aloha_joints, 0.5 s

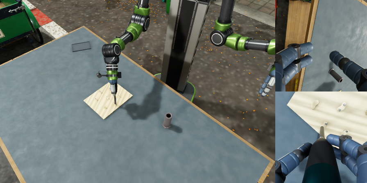R joints 0 13 88 23 -61 145, 633 -178 136, 11 2 -99, -86 -50 -10, 22, tips 0 -21 144, 12 17 146, -12 20 146. L joints 68 1 112 70 -86 114, 402 542 257, 54 -8 -84, 82 -15 55, 26, tips 0 22 146, 12 -21 147, -12 -21 147. Torso joints 698. Base. Camera 1194 251 992, -56 -28 -78, -44 90 0
[1.191, 0.024, 1.949, 1.222, -1.499, 1.997, 0.20, 0.000, 0.022, 0.146, 0.012, -0.021, 0.147, -0.012, -0.021, 0.147, -0.004, 0.230, 1.533, 0.397, -1.059, 2.537, 0.17, 0.000, -0.021, 0.144, 0.012, 0.017, 0.146, -0.012, 0.020, 0.146, 0.698, 0.000, 0.000, 0.000]

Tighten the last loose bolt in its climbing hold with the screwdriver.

[1.193, 0.023, 1.949, 1.223, -1.500, 1.996, 0.21, 0.000, 0.022, 0.146, 0.012, -0.020, 0.147, -0.012, -0.021, 0.147, -0.023, 0.324, 1.403, 0.351, -1.115, 2.582, 0.05, 0.000, 0.000, 0.136, 0.012, 0.000, 0.139, -0.012, 0.001, 0.139, 0.699, 0.000, 0.000, 0.000]
